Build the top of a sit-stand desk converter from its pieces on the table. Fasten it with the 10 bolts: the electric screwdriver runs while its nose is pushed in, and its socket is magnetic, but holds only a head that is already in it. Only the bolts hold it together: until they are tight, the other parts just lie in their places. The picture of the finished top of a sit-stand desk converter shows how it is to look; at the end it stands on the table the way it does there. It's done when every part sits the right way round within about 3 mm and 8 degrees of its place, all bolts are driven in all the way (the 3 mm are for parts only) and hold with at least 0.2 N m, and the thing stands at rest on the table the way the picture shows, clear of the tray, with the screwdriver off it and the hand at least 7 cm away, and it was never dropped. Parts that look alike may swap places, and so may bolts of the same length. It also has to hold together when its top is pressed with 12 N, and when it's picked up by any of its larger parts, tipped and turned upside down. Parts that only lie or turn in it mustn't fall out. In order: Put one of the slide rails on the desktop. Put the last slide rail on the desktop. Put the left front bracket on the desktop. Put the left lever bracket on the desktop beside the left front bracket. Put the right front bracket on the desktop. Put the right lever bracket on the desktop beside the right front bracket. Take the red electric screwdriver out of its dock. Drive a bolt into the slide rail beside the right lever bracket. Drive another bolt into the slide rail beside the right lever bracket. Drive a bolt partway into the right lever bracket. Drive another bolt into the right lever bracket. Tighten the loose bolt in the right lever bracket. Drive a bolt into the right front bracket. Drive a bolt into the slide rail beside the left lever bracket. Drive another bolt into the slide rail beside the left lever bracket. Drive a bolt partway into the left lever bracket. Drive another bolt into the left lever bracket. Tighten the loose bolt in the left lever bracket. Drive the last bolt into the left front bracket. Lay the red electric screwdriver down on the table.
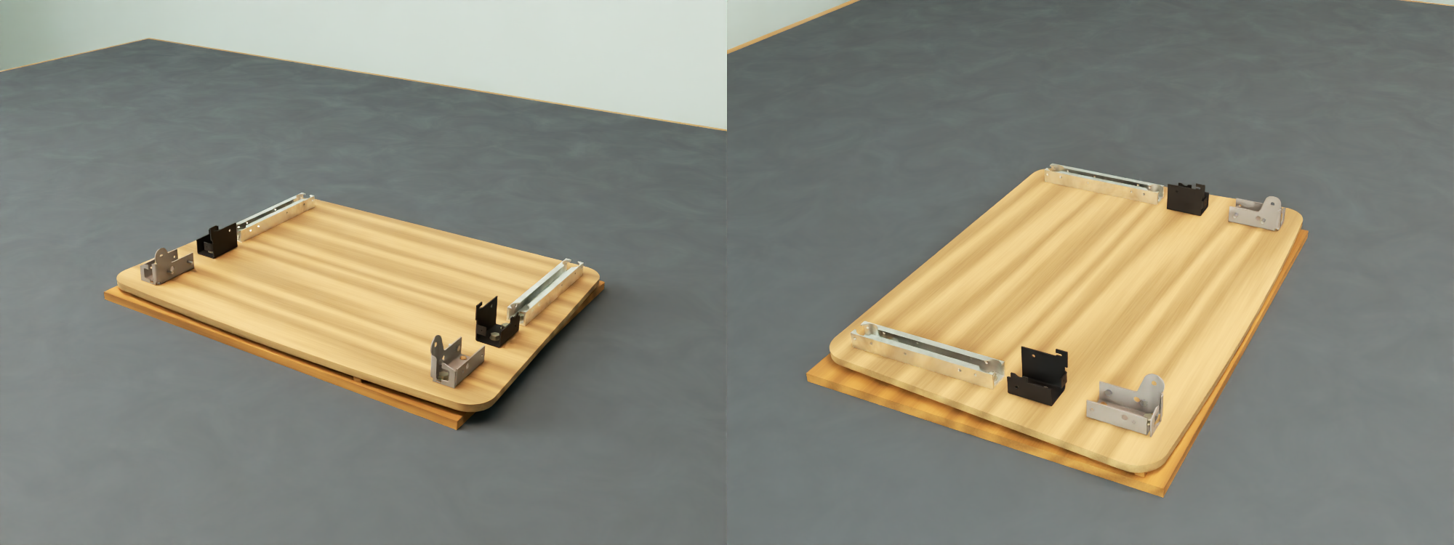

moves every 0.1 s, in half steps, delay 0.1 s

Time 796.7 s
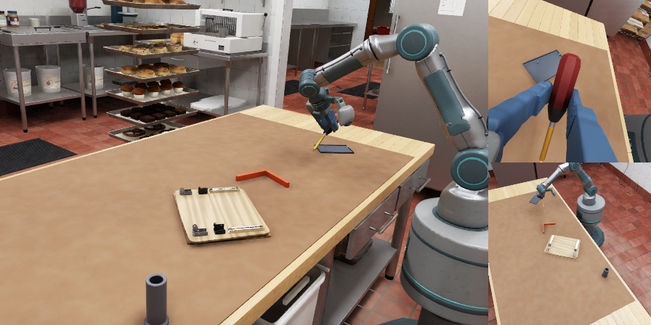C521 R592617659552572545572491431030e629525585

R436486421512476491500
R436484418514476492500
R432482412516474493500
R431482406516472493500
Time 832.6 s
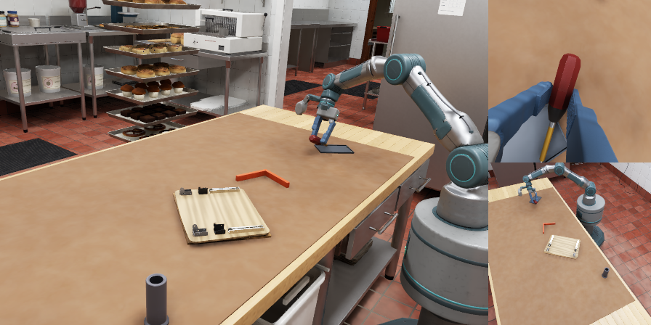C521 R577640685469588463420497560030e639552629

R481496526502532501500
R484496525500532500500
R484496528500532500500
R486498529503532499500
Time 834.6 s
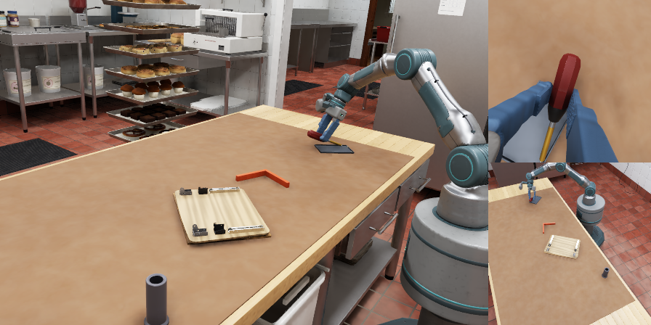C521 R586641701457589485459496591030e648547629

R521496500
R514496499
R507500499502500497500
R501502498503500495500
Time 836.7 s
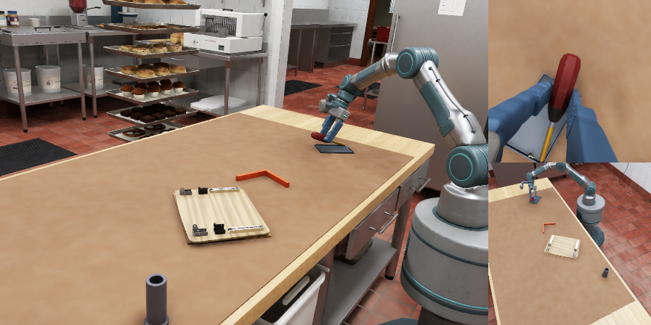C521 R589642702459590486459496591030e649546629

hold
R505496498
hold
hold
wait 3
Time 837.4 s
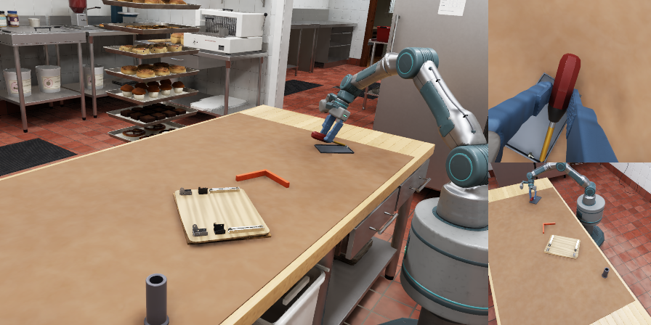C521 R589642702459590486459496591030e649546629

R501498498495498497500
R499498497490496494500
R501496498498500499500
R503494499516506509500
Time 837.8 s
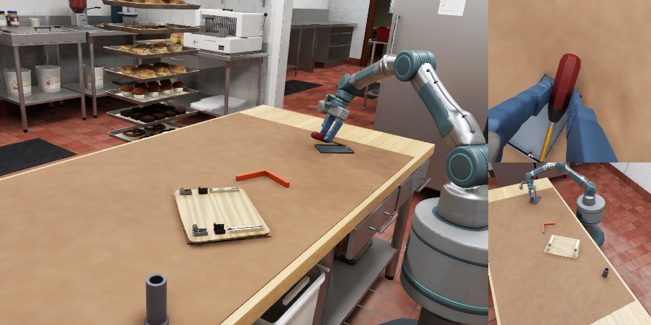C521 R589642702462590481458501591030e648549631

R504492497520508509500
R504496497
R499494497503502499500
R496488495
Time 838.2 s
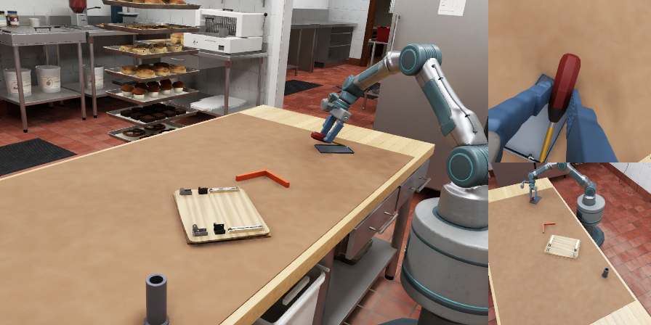C521 R589642702457590492462490592030e650543627

R489482491499500502500
R479482488496498500500
R473484487497498498500
R472486484497498498500
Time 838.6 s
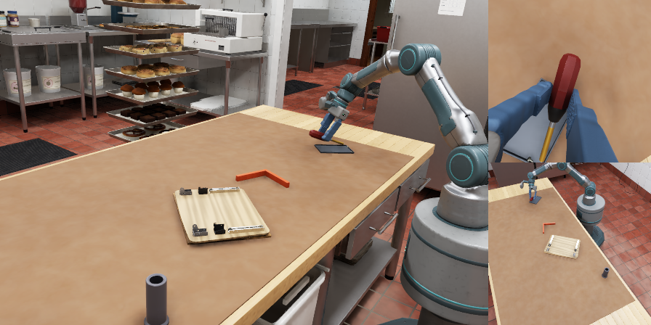C521 R586640701457590490461491592030e649543626

R480486487497498498500
R492490493
hold
hold
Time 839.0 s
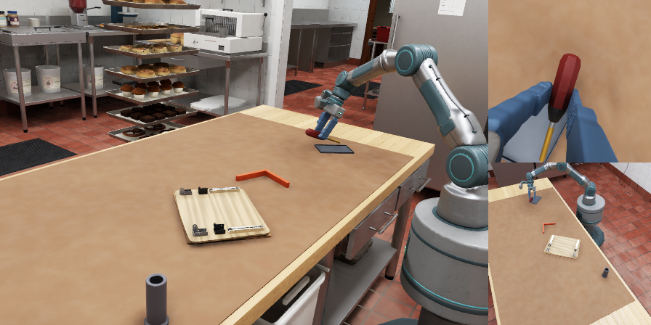C521 R583638699458590488460494592030e647543626

hold
hold
hold
hold
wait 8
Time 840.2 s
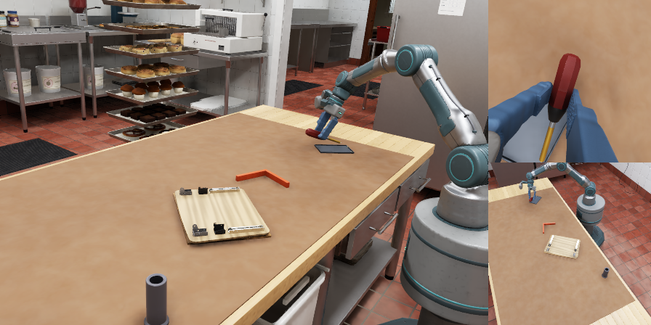C521 R583638699458590488460494592030e647543626

hold
hold
hold
hold
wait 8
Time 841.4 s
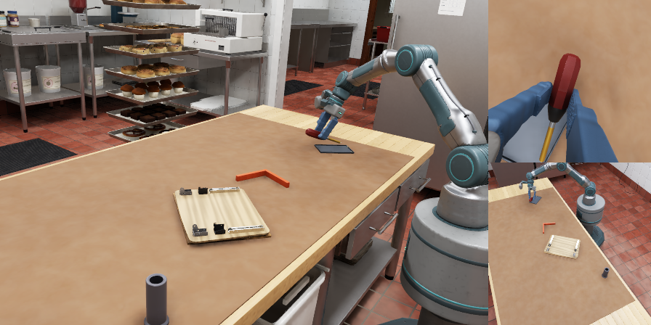C521 R583638699458590488460494592030e647543626

hold
hold
hold
hold
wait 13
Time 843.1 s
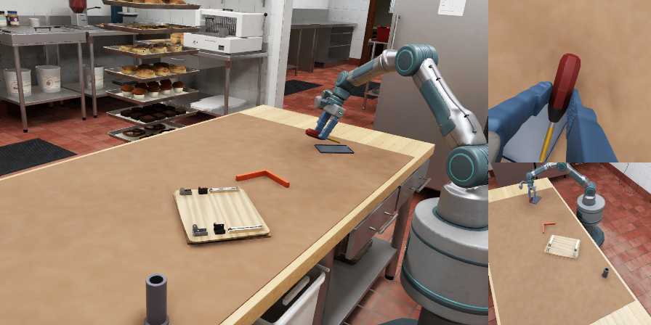C521 R583638699458590488460494592030e647543626

hold
hold
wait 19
R498488492
R495476484
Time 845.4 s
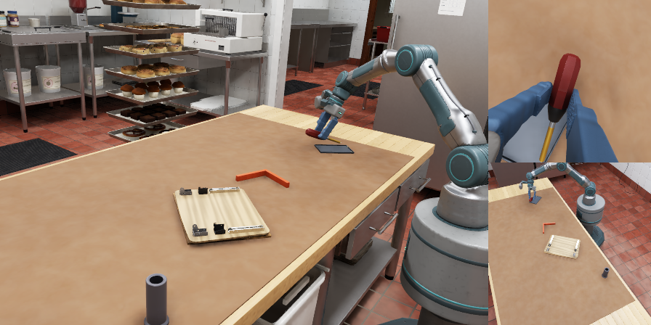C521 R583638699458590488460494592030e647543626

R489458471
R483446456499498502500
R472446436495494504500
R461458414492490507500
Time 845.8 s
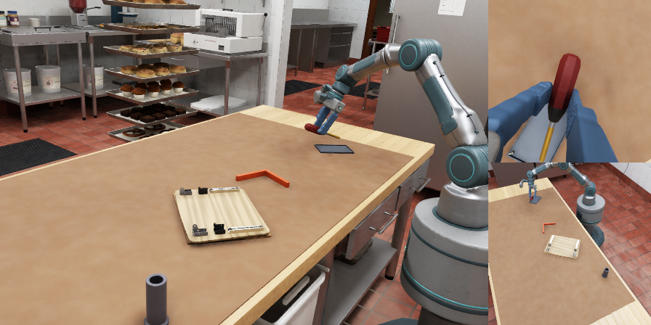C521 R579630692457590488460493591030e647538621

R455470400490488510500
R457476392487486511500
R462478392486484513500
R463478397487484511500
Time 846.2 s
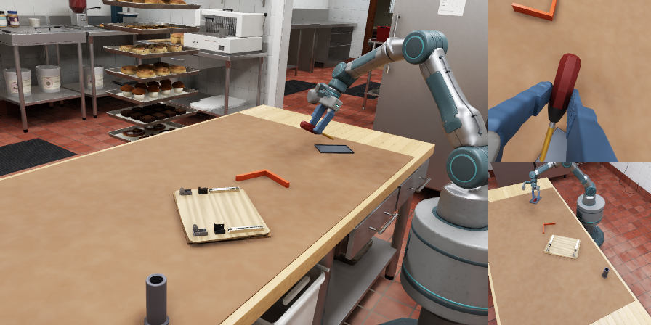C521 R570624671453585477452497588030e646531612

R462478399487484511500
R460480395486484513500
R459480393486484513500
R460480391486484513500
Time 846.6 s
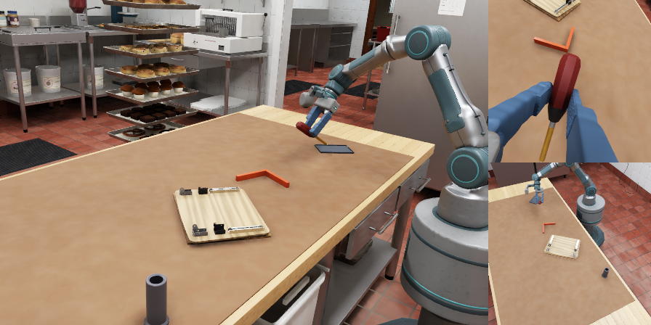C521 R561621650449578464442500582030e644527604

R459480393484484512500
R461482394484484512500
R461482394484484512500
R463480394484484512500
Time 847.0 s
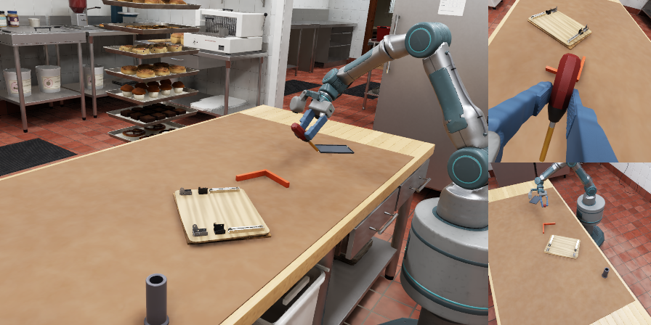C521 R553617627448569451433503575030e642524598

R460480395484484512500
R457482396485486510500
R454484397485486510500
R455484400484484512500
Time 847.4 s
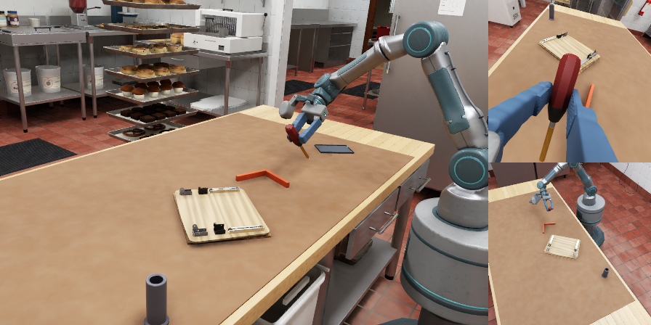C521 R543614606449560438426505567030e638524593

R459486406484484512500
R463486411485486510500
R465484412485488510500
R463484411483488509500
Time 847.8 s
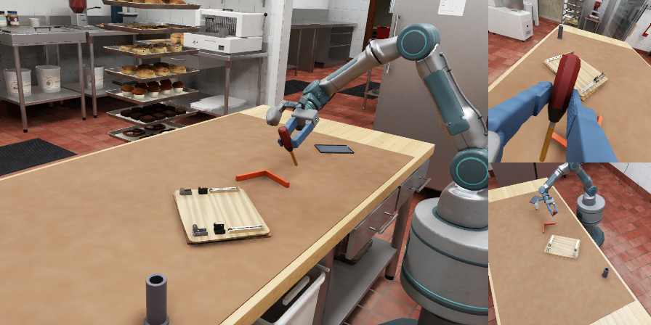C521 R534612586452549427418505558030e631525589

R460484407483486509500
R459486406483486511500
R459486406483486511500
R459484409483486509500
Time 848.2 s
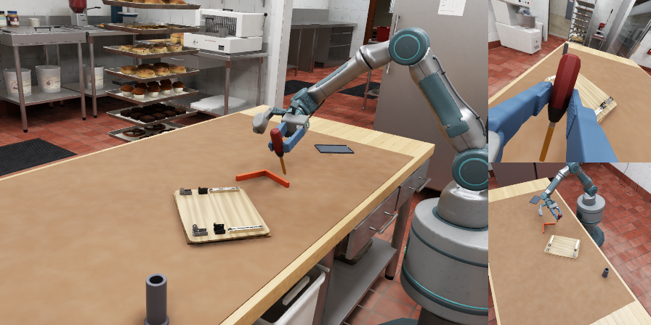C521 R525609566457537418413505548030e624528584

R460484411483486509500
R459486413483488511500
R458488415481488510500
R459490413482488508500
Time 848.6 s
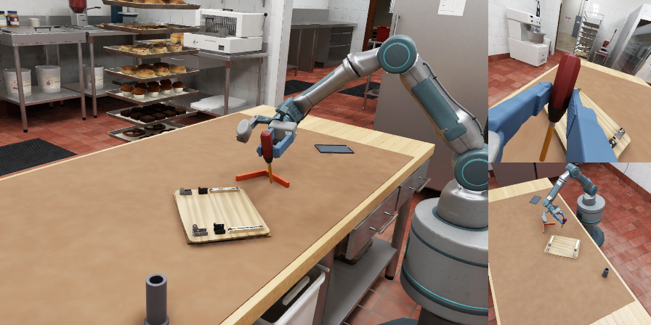C521 R516607547463524410408504539030e614534579

R457492412483488509500
R456492414483488509500
R455492416482488508500
R455490416480490507500
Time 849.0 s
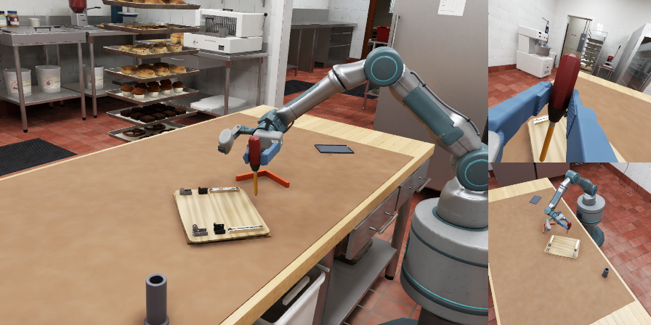C521 R506605529471511405404503529030e604543573

R456490414480490507500
R455490416483490506500
R457490421483490506500
R460492427484492505500
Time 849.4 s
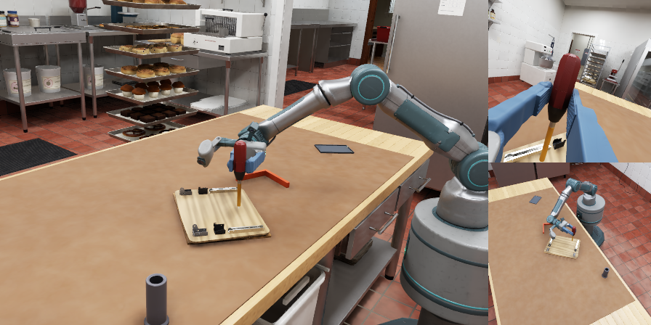C521 R496604511479498402402502521030e593555565

R471500445488496505500
R483508465492498502500
R493512484495500502500
R498516495
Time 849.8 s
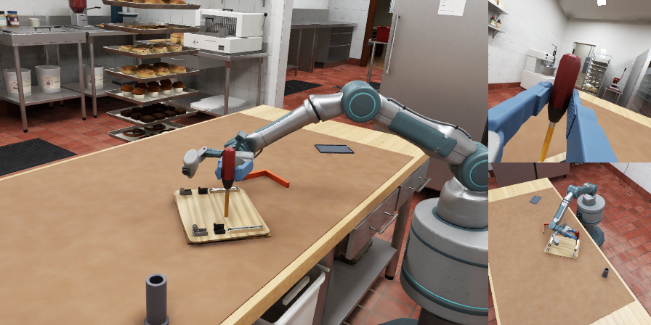C521 R491605500483490402401501517030e586566560

R502514501
R503510502
R503504502
hold
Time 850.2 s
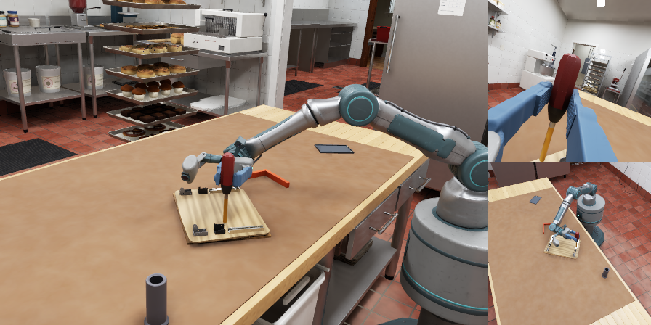C521 R490609500483489402401500517030e585569559

hold
hold
hold
hold
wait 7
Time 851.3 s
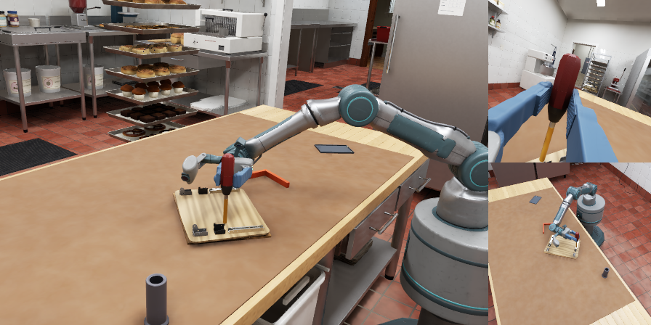C521 R490609500483489402401500517030e585569559

hold
hold
hold
hold
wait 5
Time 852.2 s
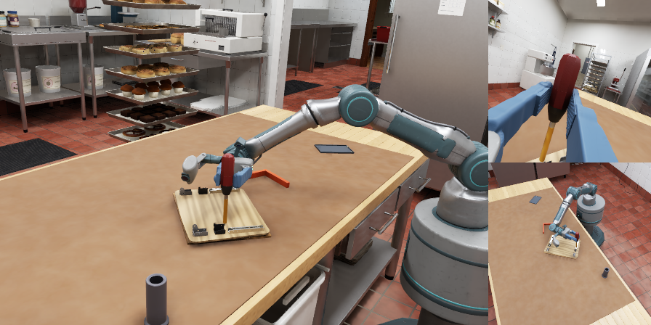C521 R490609500483489402401500517030e585569559

hold
hold
hold
hold
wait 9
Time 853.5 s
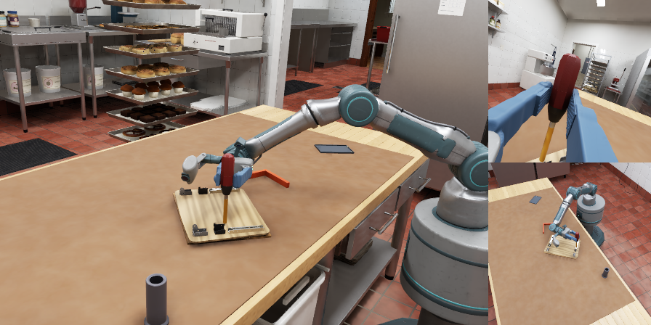C521 R490609500483489402401500517030e585569559

hold
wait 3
R502496501
R500496504
R500498504
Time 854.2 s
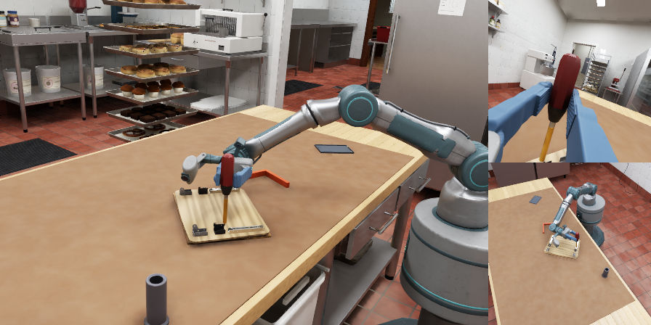C521 R490609500483489402401500517030e585570559

R501500503
R502506501
R504510500
R504512500
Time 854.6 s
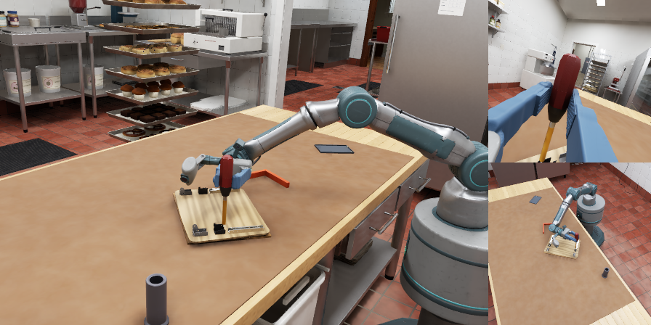C521 R490611501483490402401500517030e585571560

R504510500
R503508502
R503506502
R503504502
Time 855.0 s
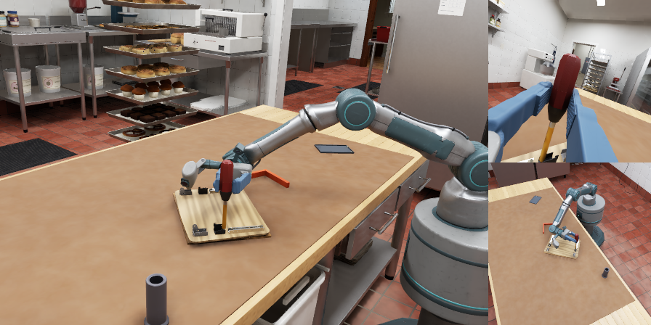C521 R490614501483489402401500517030e584573560

R503502499
R504502500
R504502500
hold
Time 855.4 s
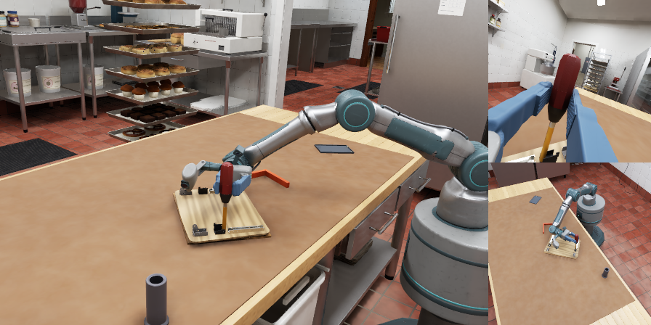C521 R490615501483489402401500517030e584573560

hold
hold
R503496499
hold
R504496500
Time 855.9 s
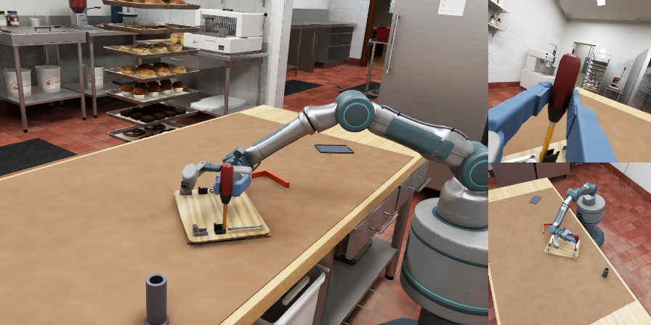C521 R490616501483489402401500517030e583574560

R506496501
hold
R503496502
R502496501
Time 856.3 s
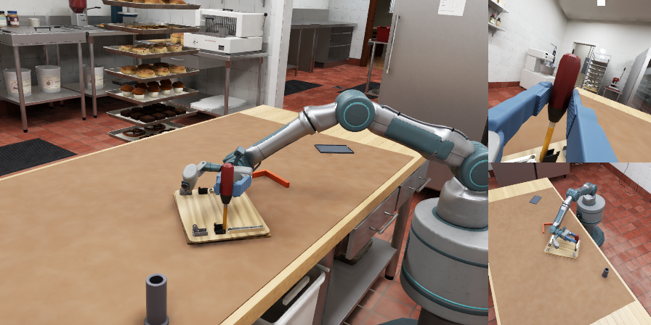C521 R490616501483489402401500517030e584573560

R503496499
hold
hold
hold
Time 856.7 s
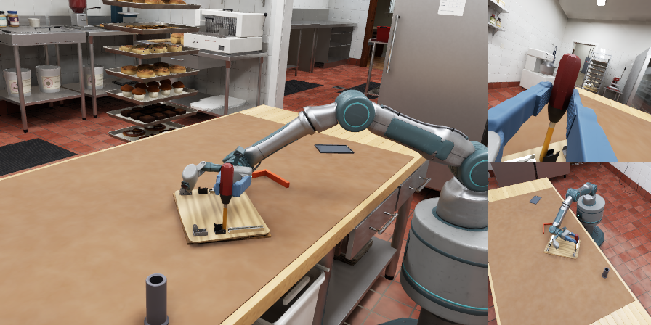C521 R490616501483489402401500517030e584574560

R504496500
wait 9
R504502500
R504506500
R503510499
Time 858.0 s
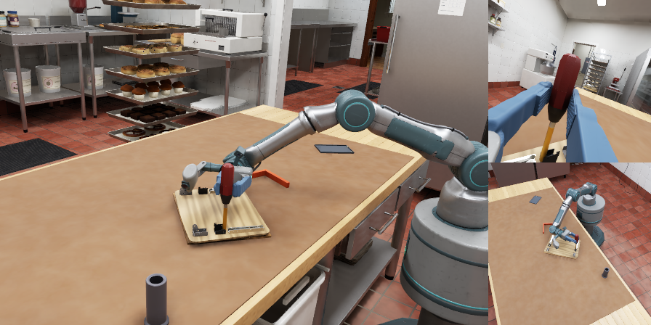C521 R490616501483489402401500517030e584574560

R503508499
hold
hold
hold
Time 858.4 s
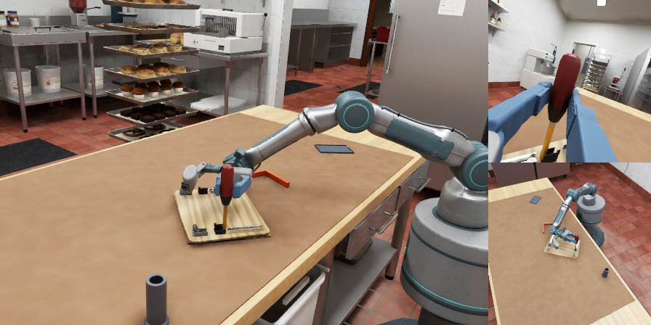C521 R490617501483489402401500517030e583574560

hold
hold
R504502500
hold
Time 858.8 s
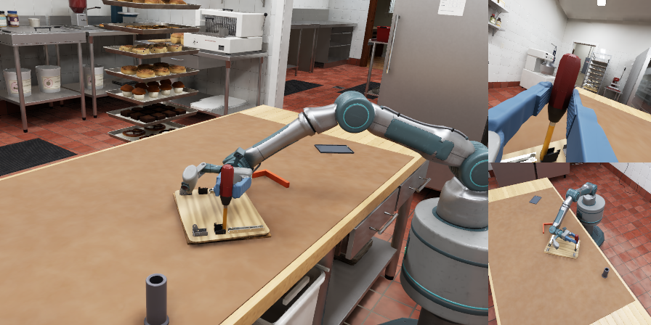C521 R490617501483489402401500517030e583575560

R504504500
hold
hold
hold
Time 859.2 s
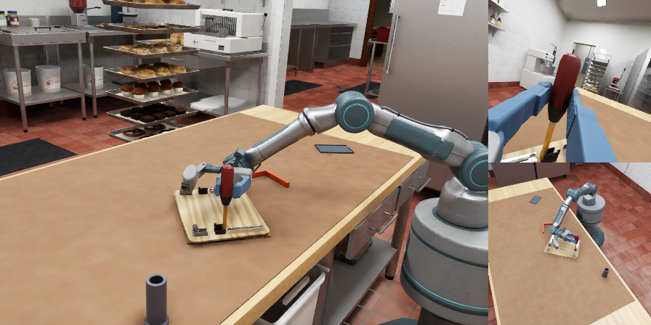C521 R490617501483489402401500517030e583575560

hold
hold
hold
R503500499
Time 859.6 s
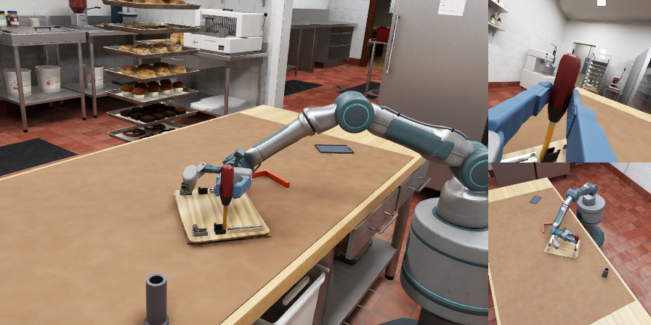C521 R490617501483489402401500517030e583575560

R503496499
R497494496503500495500
R489494491506500485500
R491494488511500488500
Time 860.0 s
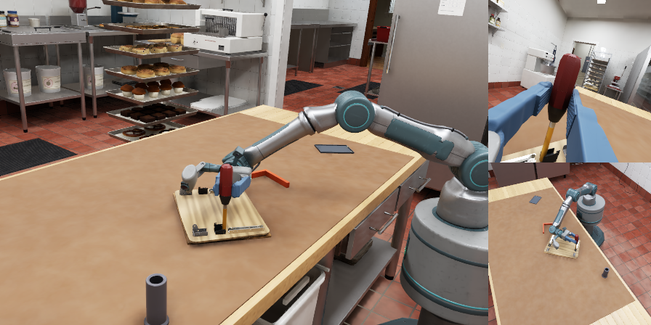C521 R489616500483491402401503517030e583574560

R508492486513500505500
R524488490508500518500
R527486501497500521500
R522488514488498518500
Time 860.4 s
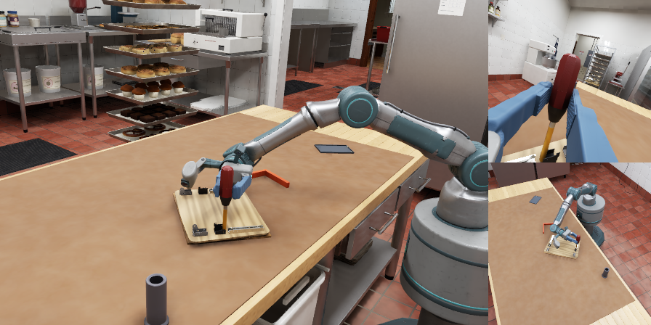C521 R491616498483497401402497517030e585570558

R512496523479498509500
R502496526478498499500
R490494522479500488500
R487494507492500486500
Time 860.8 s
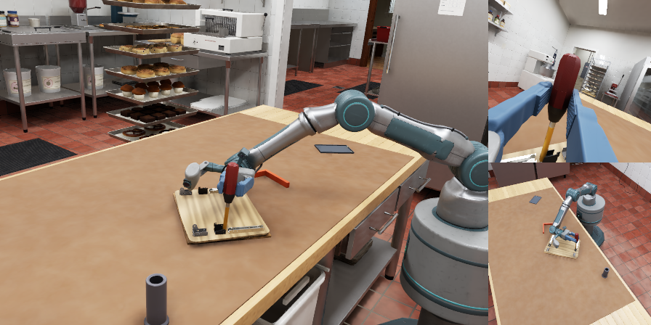C521 R492615503484483403402495517030e584574560

R492494489509500491500
R499492481515500497500
R503494490510500499500
hold
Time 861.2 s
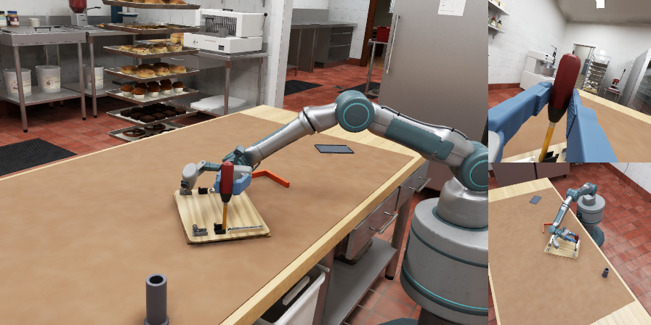C521 R490615501483489402401500517030e583574560

hold
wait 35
R503492499
R503486499
R503484499
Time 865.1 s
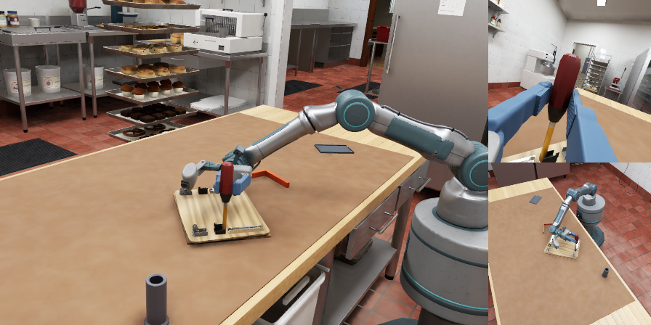C521 R490615501483489402401500517030e584573560

R504486500
R509490500
R515492502
R519494504
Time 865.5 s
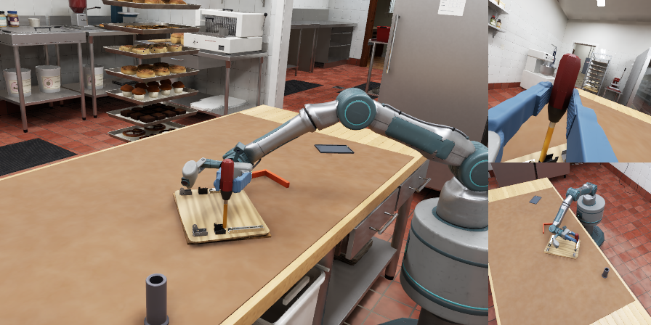C521 R491613501483489402401500517030e584572560

R520496504
R518502505
R510508503
R504510500
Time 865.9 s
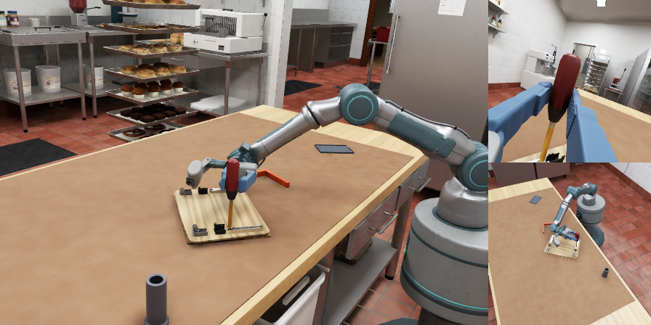C521 R494613502483489402401500517030e585569560

R503508499
R503504499
R503504499
R503506499
